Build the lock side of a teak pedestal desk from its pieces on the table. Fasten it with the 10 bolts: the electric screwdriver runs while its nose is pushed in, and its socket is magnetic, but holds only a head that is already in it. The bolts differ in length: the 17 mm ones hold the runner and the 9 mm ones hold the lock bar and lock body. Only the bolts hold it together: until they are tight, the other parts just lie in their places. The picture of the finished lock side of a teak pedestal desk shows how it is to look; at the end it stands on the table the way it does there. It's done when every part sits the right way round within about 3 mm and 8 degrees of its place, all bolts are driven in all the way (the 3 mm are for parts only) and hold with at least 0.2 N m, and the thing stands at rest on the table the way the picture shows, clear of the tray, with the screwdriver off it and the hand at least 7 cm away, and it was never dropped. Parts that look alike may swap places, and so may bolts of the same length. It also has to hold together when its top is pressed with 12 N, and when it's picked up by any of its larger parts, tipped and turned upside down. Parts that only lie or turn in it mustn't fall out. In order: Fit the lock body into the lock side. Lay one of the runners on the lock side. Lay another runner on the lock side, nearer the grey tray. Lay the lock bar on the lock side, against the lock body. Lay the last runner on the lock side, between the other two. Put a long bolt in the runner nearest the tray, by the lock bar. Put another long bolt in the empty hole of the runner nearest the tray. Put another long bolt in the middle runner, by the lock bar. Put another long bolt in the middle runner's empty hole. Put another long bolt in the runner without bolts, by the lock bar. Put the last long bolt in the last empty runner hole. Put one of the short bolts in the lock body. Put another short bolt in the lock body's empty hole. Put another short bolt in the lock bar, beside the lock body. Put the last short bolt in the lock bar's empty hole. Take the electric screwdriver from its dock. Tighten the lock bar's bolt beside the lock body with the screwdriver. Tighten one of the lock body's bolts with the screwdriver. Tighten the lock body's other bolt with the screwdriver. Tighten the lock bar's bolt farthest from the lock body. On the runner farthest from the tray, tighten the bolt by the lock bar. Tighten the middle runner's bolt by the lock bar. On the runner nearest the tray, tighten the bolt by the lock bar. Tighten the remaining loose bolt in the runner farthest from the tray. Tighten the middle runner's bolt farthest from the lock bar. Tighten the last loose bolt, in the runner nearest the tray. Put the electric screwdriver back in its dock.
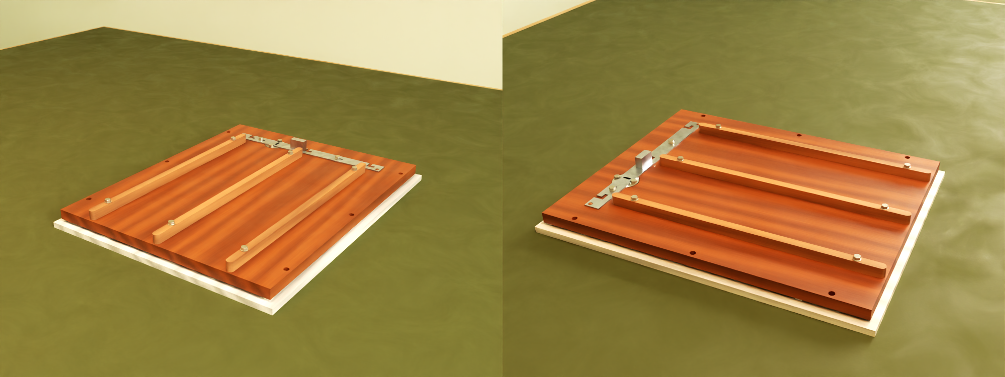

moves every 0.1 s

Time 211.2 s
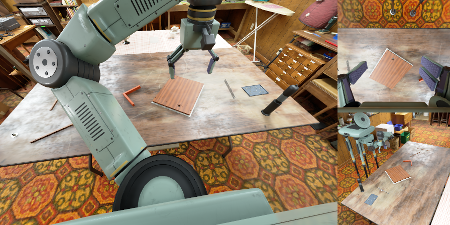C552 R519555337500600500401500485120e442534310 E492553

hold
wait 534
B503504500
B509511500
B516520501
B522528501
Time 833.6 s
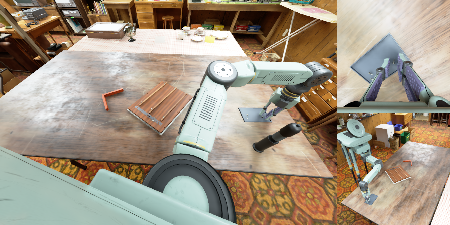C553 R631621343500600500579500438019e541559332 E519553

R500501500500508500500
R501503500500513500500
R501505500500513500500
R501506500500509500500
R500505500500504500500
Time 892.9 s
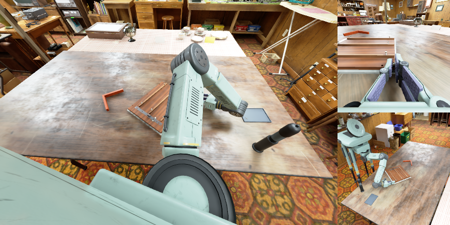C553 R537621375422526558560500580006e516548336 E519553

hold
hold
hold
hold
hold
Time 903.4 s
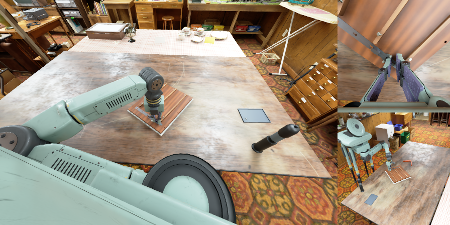C553 R483621333499600498600501505011e419561271 E519553

hold
hold
hold
hold
hold
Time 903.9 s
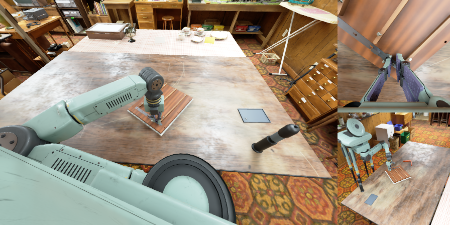C553 R483621333499600498600501505011e419561271 E519553

hold
hold
hold
hold
hold
hold
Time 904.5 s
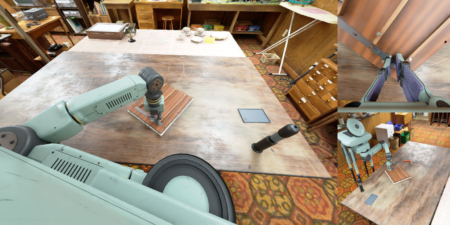C553 R483621333499600498600501505011e419561271 E519553

hold
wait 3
R501496500
R502492500500500500508
R506486500
R512482500500499500500
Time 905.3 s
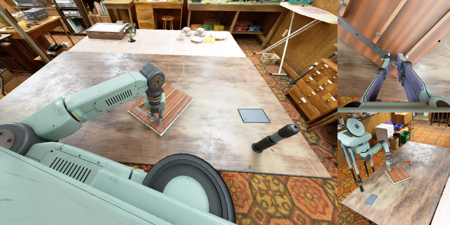C553 R485617333499600498600501505020e419559271 E519553

R523485501500497500500
R535491501500496500500
R543497502500495500500
R548500502500495500500
R548501503500494500500
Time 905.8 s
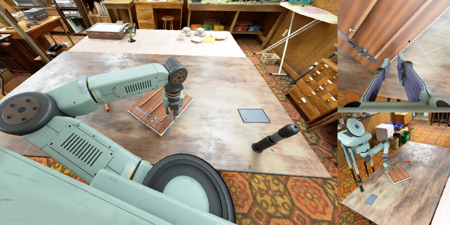C553 R506614334499600498599502514019e427552287 E519553

R549501503500494499500
R547501503500494499500
R548501502500494499500e532495539
R548501501501494499500
R547501500501495499500
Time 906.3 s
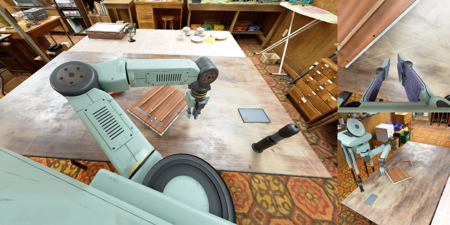C553 R531614335499600499597501525019e443547309 E519553

R548501501500495499500
R550502502500494500500
R550503502501494500500
R550503501501495499500e545500527
R548502501501495499500
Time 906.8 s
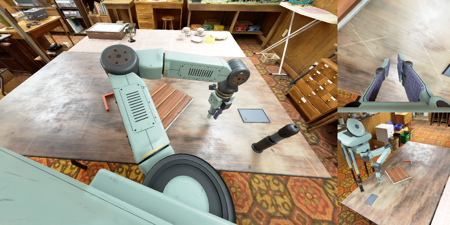C553 R557616336499600499594501534019e466545326 E519553

R549501501500494499500
R549501502500494499500
R548501503501494499500
R548501503501494499500
R548500502501494500500
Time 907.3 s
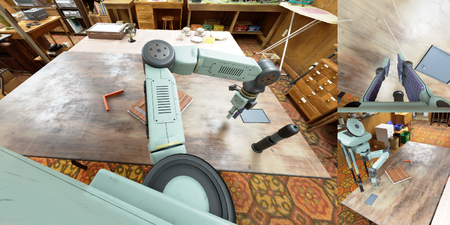C553 R581617337499600499590501544019e491545335 E519553

R548500501501495500500
R548501502501495499500
R544505502501495499500
R538510502500496499500
R527512501500498499500
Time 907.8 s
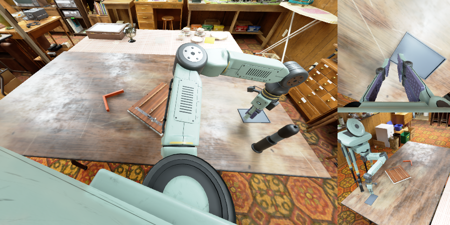C553 R606619338499600499586501552019e515547336 E519553

R515511501
R506507501
hold
hold
R500500500
hold
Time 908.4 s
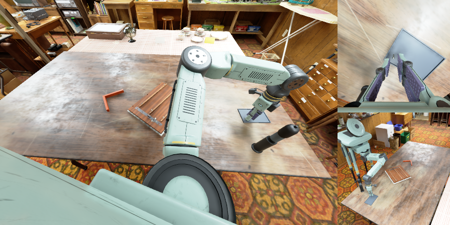C553 R608622338500600500585500552019e519550336 E519553

hold
hold
R500500500500499500500
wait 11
R500500500500500500489
R500502500
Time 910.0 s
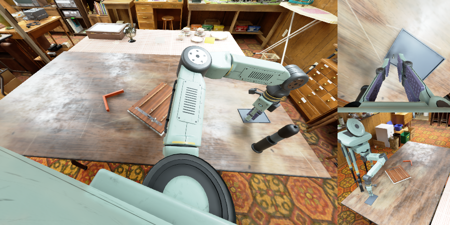C553 R608622338500600500585500553016e519550336 E519553

R500503500
R500504499
R500505499
R500505499
R500504499
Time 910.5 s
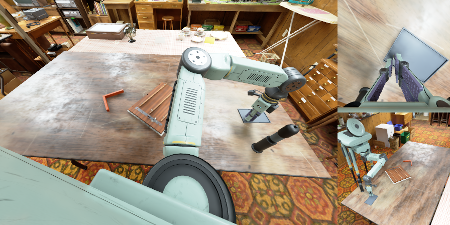C553 R608624338500600500585500553006e519551336 E519553

R500503499
R500503500
hold
hold
hold
hold
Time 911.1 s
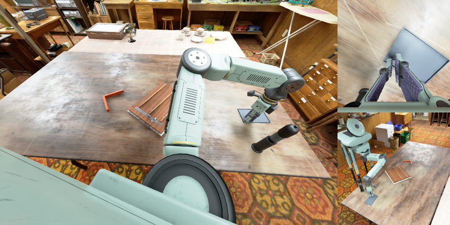C553 R608625338500600499585500553006e519551337 E519553

hold
hold
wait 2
R500501502
R501501504
R501501506
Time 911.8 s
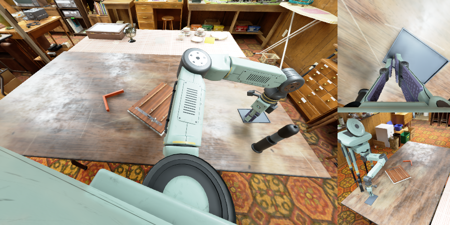C553 R609625339500600499585500552006e519551337 E519553

R501501506
hold
R500500501500501500497
R500498500
R500497500
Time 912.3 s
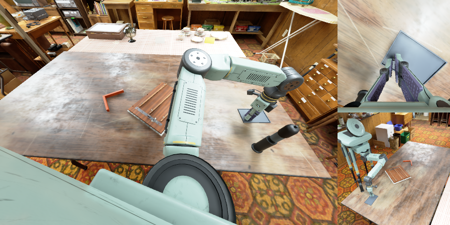C553 R609625340500600500585500552000e520551337 E519553

R500496499500500500514
R500497499
R500497500
hold
hold
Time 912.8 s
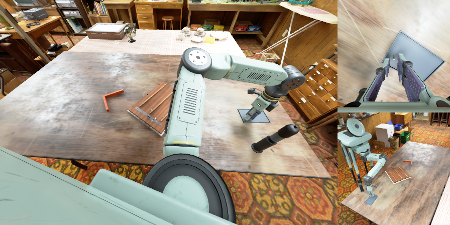C553 R609624340500600499585500552019e519551336 E519553

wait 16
R500500500500499500493
R500501500500497500500
R500503500500495500500
R500504500500496500500
R500505500500497500500
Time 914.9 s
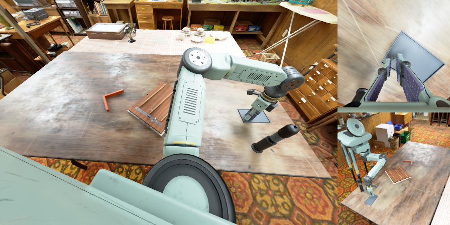C553 R609625340500600499583500556012e520551337 E519553

R500505500
R500505500
R500503500
R500502500
hold
hold
R500501500
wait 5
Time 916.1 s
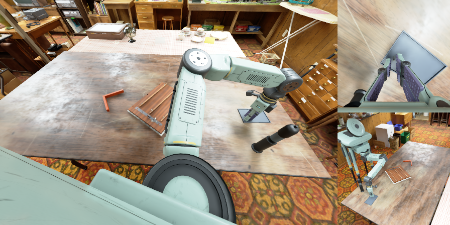C553 R609626340500600500582500558012e520551337 E519553

Re501496498
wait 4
R500501500500500500494
hold
hold
hold
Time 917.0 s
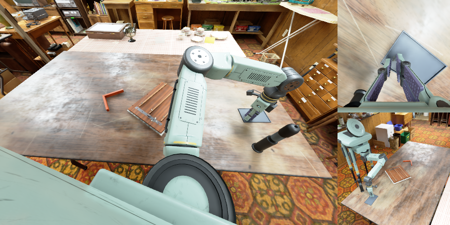C553 R609625340500600500582500557012e520550336 E519553

hold
hold
hold
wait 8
R500500500
R500496500
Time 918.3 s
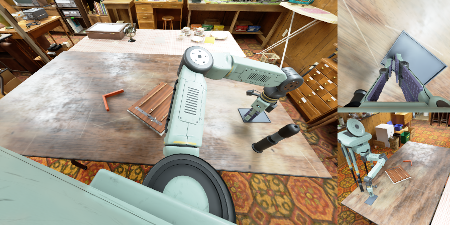C553 R609625340500600500582500558006e520550336 E519553

R497492501
R492487504
R484486508500498500500
R473488515500496500500
R464493520500495500500
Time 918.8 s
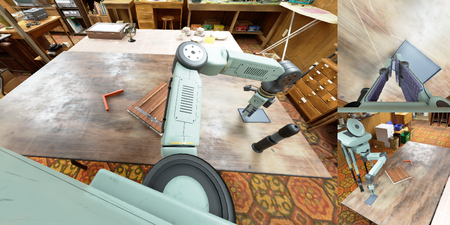C553 R602620344500600500580500560006e513546336 E519553

R458495523500495500500
R456496524500494500500
R456496523500494501500
R455496522499494501500
R456496522499495500500
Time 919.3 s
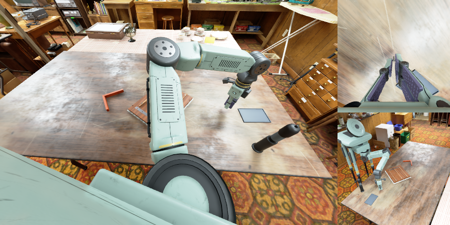C553 R579617355500600500574500568006e492543334 E519553

R456496523500494500500
R458496521500494501500
R456497521500494501500
R456498522500495500500
R456498522500495500500e471503490
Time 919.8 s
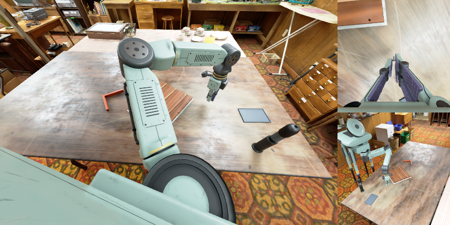C553 R556615367501600500566500575006e475542329 E519553

R458498522500495501500
R461500520500495501500
R470505515500496501500
R478509510
R488510506
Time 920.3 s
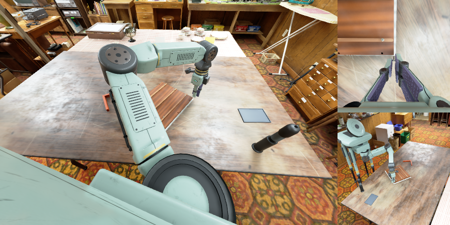C553 R538617375500600499561501580006e464544325 E519553

R494508503
R498504501
hold
hold
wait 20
R500502500500498499500
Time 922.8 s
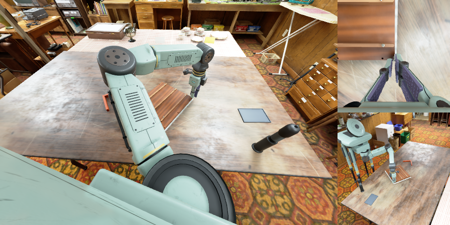C553 R536619376500600500561501580006e464545325 E519553

R500505500500496499500
R500506500500497500500
R500505500
R500504500
R500504500
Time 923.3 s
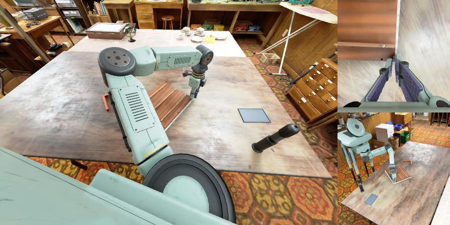C553 R536621376500600500558500582006e463546325 E519553

R500503500
hold
R500502500
R500501500
hold
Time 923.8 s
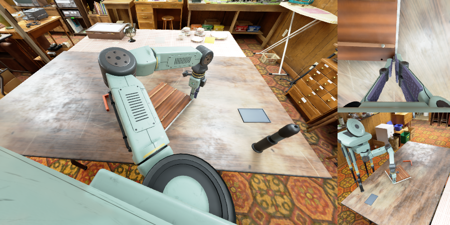C553 R536622376500600500558500582006e464546325 E519553

hold
hold
hold
hold
hold
